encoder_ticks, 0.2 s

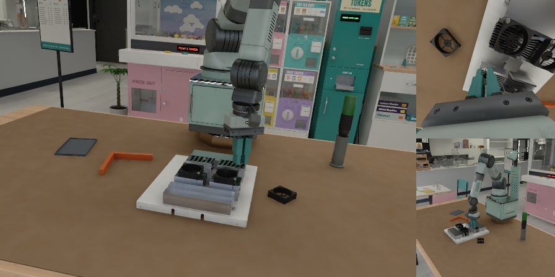R joints -31 45 -15 122 40 18 131, 377 94 88, 0 0 -100, 50 -86 0, 11. Camera 1210 152 428, -93 -17 -33, -20 98 7
1695,2564,1872,3434,2498,2249,3544,11

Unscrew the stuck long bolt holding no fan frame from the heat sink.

1696,2564,1872,3434,2497,2248,3543,0
